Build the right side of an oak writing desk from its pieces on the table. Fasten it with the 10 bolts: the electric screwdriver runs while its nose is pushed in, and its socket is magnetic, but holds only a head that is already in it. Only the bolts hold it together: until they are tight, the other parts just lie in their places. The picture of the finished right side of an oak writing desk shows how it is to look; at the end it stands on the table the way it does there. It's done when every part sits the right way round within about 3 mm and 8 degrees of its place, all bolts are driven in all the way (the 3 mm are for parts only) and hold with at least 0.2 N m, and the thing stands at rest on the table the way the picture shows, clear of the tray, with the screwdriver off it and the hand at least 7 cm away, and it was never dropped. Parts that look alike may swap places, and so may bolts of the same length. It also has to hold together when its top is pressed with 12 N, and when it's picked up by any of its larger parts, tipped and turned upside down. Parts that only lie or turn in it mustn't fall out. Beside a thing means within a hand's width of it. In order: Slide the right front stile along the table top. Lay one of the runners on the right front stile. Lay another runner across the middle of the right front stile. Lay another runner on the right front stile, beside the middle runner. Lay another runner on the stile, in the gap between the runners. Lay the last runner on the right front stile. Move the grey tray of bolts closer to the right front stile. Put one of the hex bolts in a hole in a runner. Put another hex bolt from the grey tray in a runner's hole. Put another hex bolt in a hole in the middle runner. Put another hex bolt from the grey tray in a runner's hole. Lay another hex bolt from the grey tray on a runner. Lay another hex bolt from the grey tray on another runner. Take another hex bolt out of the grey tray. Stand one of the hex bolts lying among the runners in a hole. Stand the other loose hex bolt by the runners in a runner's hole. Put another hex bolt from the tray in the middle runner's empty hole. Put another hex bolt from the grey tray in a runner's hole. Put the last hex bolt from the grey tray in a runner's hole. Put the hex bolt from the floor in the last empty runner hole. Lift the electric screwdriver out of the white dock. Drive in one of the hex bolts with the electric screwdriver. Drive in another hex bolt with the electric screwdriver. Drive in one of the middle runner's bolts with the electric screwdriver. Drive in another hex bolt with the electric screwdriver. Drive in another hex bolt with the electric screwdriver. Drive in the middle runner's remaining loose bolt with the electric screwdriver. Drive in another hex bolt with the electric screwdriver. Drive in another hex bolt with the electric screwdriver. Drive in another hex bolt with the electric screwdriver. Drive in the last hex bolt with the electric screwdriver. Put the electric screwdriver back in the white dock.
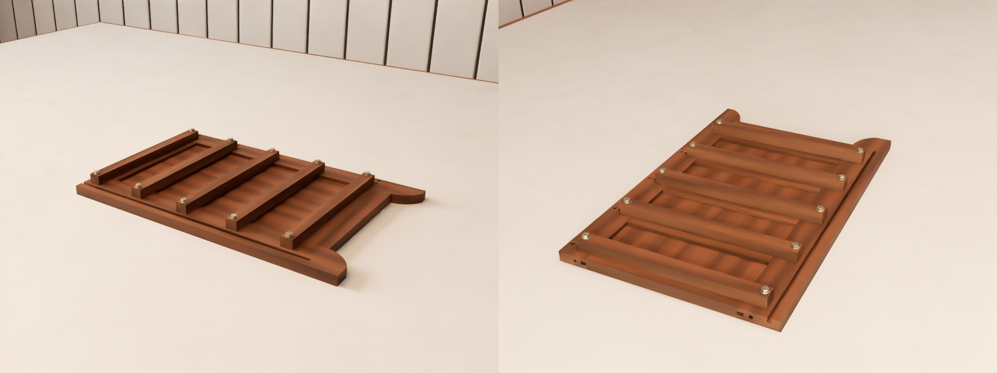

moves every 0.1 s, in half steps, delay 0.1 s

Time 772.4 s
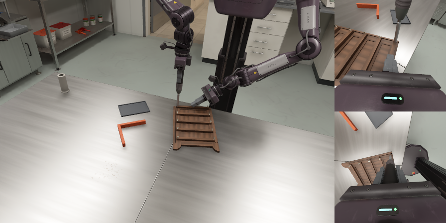C537 R516636499499600501516499599031e467528536 L535672499419556485481500598000e652589494

hold
hold
hold
R502510502
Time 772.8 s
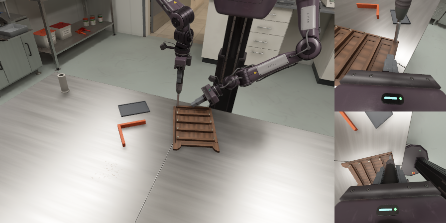C537 R516636499499600501516499599031e467528535 L535672499419556485481500598000e652589494

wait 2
R502512500
hold
R502512502
hold
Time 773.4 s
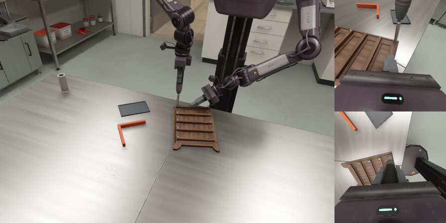C537 R516636499498600501516499599031e467528535 L535672499419556485481500598000e652589494

hold
hold
hold
hold
hold
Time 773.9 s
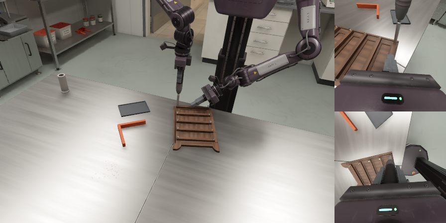C537 R516636499498600501516499599031e467528535 L535672499419556485481500598000e652589494

hold
R502510502
R502506502
R502498502
R502490500
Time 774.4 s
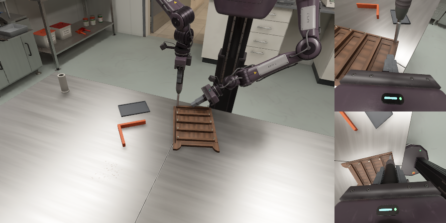C537 R516636499499600501516499599031e467528535 L535672499419556485481500598000e652589494

R502486502
R502482502
R502478500 L512524501
R502482500 L510522501
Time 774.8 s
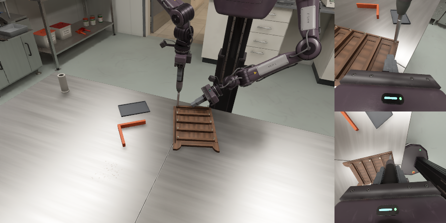C537 R516633499499600501516499599031e466527537 L535672498419556485481500598000e652589494

R502486500 L508514501
R500490500 L506504499
R499494496 L503492494
R499494488 L500482486
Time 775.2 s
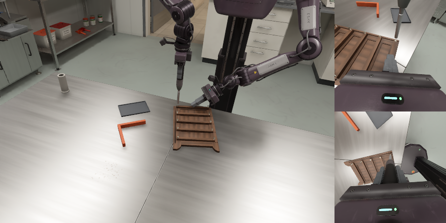C537 R516630498500600501516499599031e466525538 L535672498420558485481500598000e652589494

R502494466e514492471 L498480466
R503498446 L501490444
R503500440 L503502440
R506502448 L504510450
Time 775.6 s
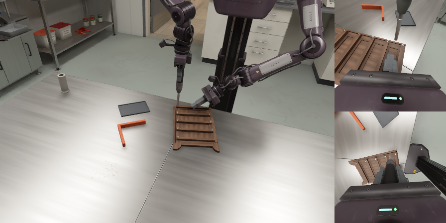C537 R516630490499600501516499599031e468524533 L535669489421559485481500598000e653586490

R505502472 L503514472
R501502494 L503516492
R500502502 L506518503
L507518505
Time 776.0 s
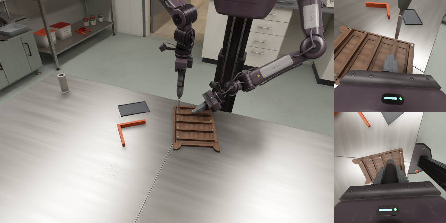C537 R516631484499600501516499599031e471525528 L535672483420559485481500598000e651586489

R502502500 L510522503
L512526503
hold
hold
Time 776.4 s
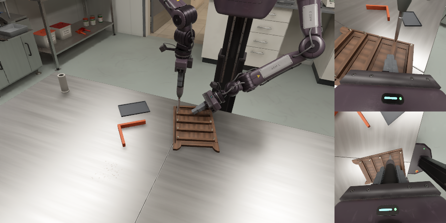C537 R516632484499600501516499599031e471526528 L535672483419556485481500598000e651586490

hold
R500498502
hold
hold
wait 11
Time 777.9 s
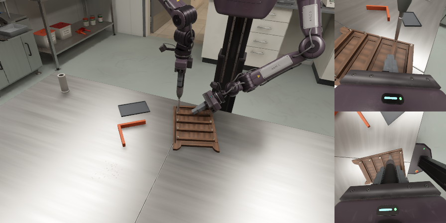C537 R516632484499600501516499599031e471526528 L535672483419556485481500598000e651586490

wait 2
R500500500
R500502500
R500506500500500502500
R500506500
R500508502
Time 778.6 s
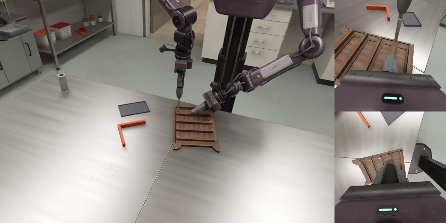C537 R516633484499600501516499599031e472526528 L535672483419556485481500598000e651586490

R500512502
hold
R500508500
hold
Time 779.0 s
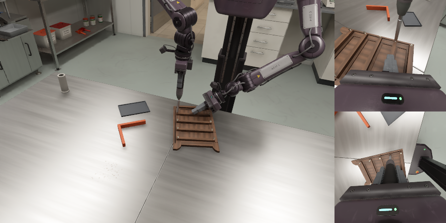C537 R516634484498600501516500599031e472527527 L535672483419556485481500598000e651586490

R500506502
hold
hold
R500506502
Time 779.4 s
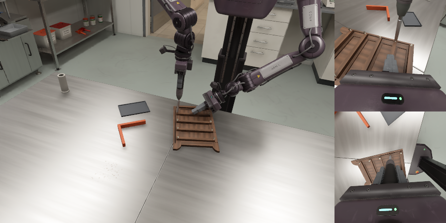C537 R516634484498600501516499599031e472527527 L535672483419556485481500598000e651586490

hold
R498506502
R498506500
hold
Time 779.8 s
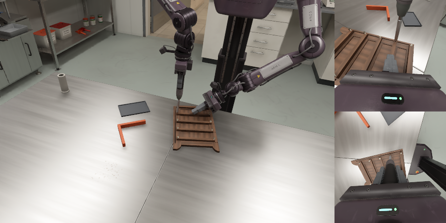C537 R516634484499600501516499599031e472527527 L535672483419556485481500598000e651586490

hold
R502506502
hold
R500506502
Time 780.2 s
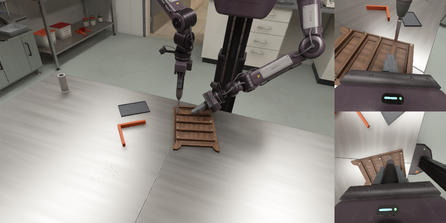C537 R516634484499600501516499599031e472527527 L535672483419556485481500598000e651586490

R498506502
hold
R498506502
hold
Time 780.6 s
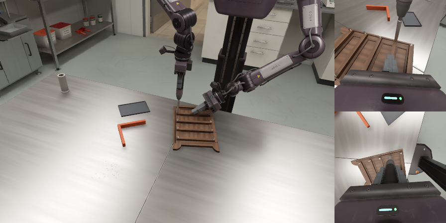C537 R516635484499600501516499599031e472527527 L535672483419556485481500598000e651586490

R498506500
hold
R500506500
R500508502
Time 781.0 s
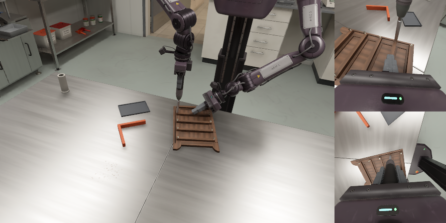C537 R516635484499600501516499599031e472527527 L535672483419556485481500598000e651586490

hold
hold
hold
hold
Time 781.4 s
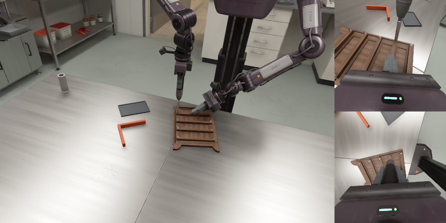C537 R516635484499600501516499599031e472527527 L535672483419556485481500598000e651586490

hold
R500508502
hold
hold
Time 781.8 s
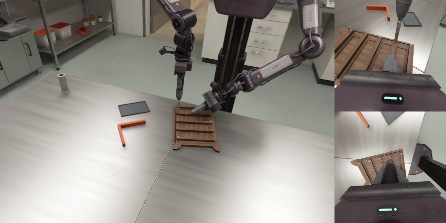C537 R516635484499600501516499599031e472528527 L535672483419556485481500598000e651586490

R500506500
hold
hold
hold
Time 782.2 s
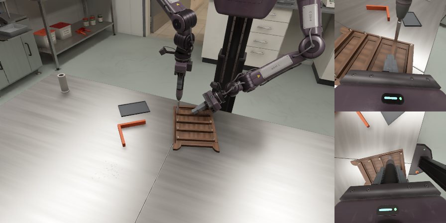C537 R516635484499600501516499599031e472528527 L535672483419556485481500598000e651586490

R500508502
hold
hold
hold
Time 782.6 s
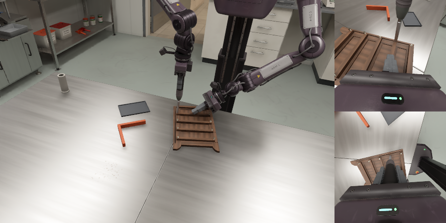C537 R516636484499600501516499599031e472528527 L535672483419556485481500598000e651586490

hold
hold
R500508502
hold
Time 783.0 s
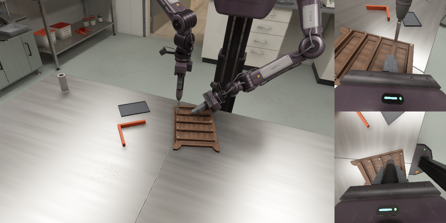C537 R516636484499600501516499599031e472528527 L535672483419556485481500598000e651586490

hold
hold
R500508500
hold
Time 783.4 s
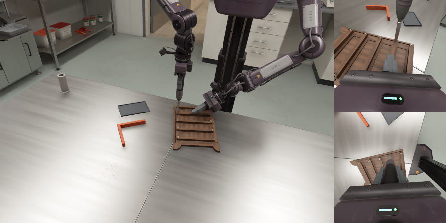C537 R516636484498600501516499599031e472528527 L535672483419556485481500598000e651586490

hold
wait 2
R498508502
hold
hold
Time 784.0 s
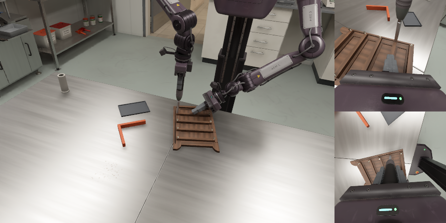C537 R516636484499600501516499599031e472528527 L535672483419556485481500598000e651586490

hold
hold
R500510502
hold
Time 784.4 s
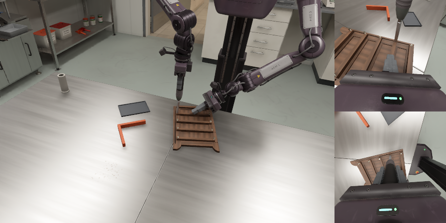C537 R516636484499600501516499599031e472528527 L535672483419556485481500598000e651586490

hold
hold
hold
hold
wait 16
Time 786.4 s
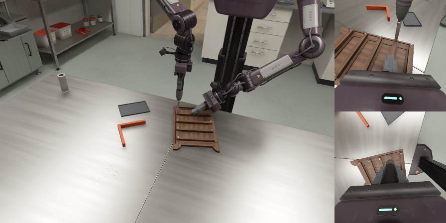C537 R516636484499600501516499599031e472528527 L535672483419556485481500598000e651586490

hold
hold
hold
hold
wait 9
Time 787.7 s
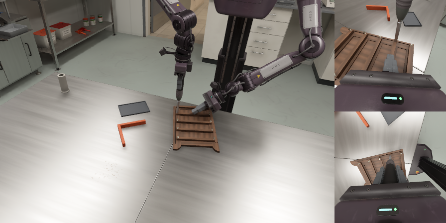C537 R516636484499600501516499599031e472528527 L535672483419556485481500598000e651586490

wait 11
R498508502
R498504502
R500500502
R500492502e500490498
R500488502 Le489500505
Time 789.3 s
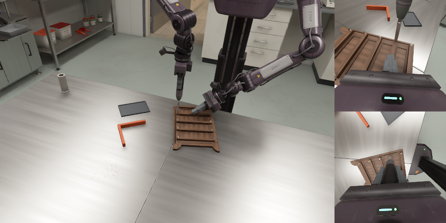C537 R516635484499600501516499599031e472528527 L535672483419556485481500598000e651586490

R500484500
R502478500
R502482502 L509524505
R500484500 L509518505
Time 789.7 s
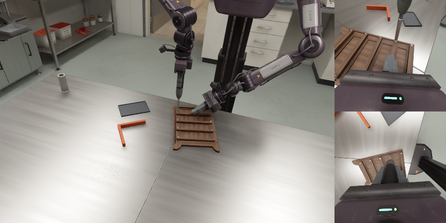C537 R516633484499600501516499599031e472525527 L535672483419556485481500598000e651586490

R500488500 L505508505
R500490498 L502498500
R501492494 L501486494
R500494480 L498478480
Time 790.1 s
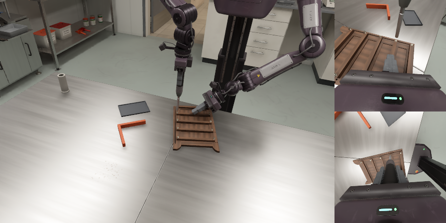C537 R516630483499600501516499599031e471524528 L535672483420558485481500598000e651585489

R501496458 L499482456
R503500442 L501494440
R503502442 L503504442
R503500456 L503510460
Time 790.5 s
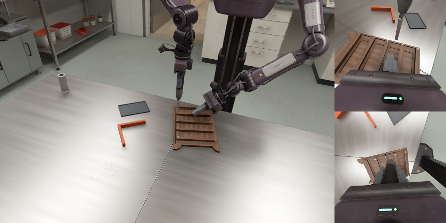C537 R515630475499600501516499599031e475524523 L535669474421559485481500598000e651583486

R504500482 L504514482
R502502500 L502516498
R501502504 L503518504
R500502504 L504516502
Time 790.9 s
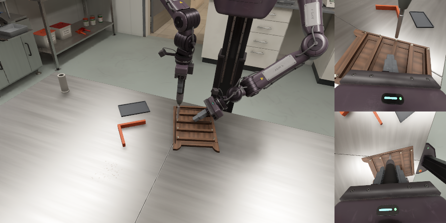C537 R516631469499600501516499599031e478525520 L535672468420559485481500598000e648583485

L510522501
L512524501
R502500498 L512524503
hold
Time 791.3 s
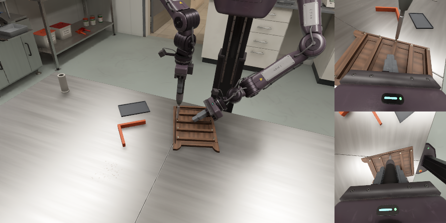C537 R516631469499600501516499599031e478525520 L534672468419557485482500598000e648583486

R500498500
hold
hold
hold
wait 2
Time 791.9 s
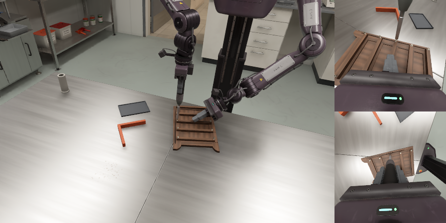C537 R516632469498600501516499599031e478526519 L534672468419556485481500598000e648583486

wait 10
R500500500
R500502502500500498500
R500504502
R500506502
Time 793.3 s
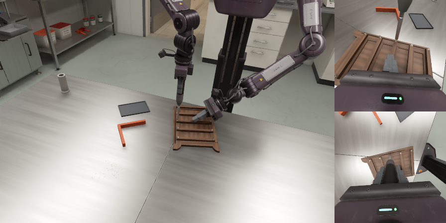C537 R516632469499600501516499599031e478526520 L534672468419556485481500598000e648583486

R502508500
R502508500
R500510500
R500510502
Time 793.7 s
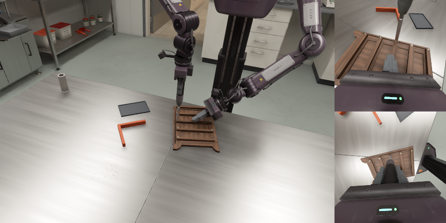C537 R516633469499600501516499599031e478527519 L534672468419556485481500598000e648583486

hold
R500506502
hold
R500506500
